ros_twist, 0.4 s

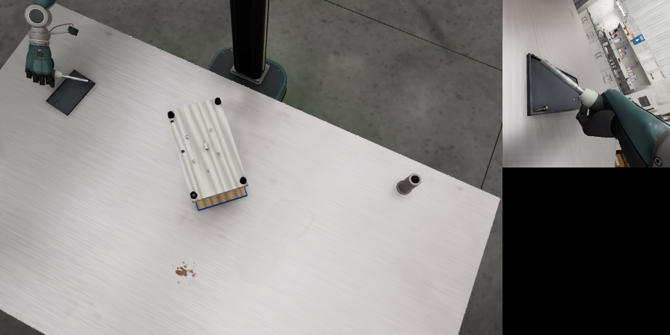R 553 -460 23, 44 -16 -89, 73 64 24, 0, tips 35 64 102, 20 38 67, 5 37 67, -10 34 63, -22 32 59. Base. Camera 885 477 1310, -28 -13 -95, -44 90 1

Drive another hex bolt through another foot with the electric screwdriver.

twist: {linear: {x: 0.002, y: -0.008, z: 0.021}, angular: {x: 0.00, y: 0.00, z: 0.00}}
gripper: {position: 0.000}
thumb: {thumb_x: 0.000, thumb_y: 0.000, thumb_z: 0.000}
index: {index_x: 0.000, index_y: 0.000, index_z: 0.000}
middle: {middle_x: 0.000, middle_y: 0.000, middle_z: 0.000}
ring: {ring_x: 0.002, ring_y: -0.001, ring_z: -0.002}
little: {little_x: -0.002, little_y: 0.001, little_z: -0.001}
cmd_vel: {linear: {x: 0.000, y: 0.000}, angular: {z: 0.000}}
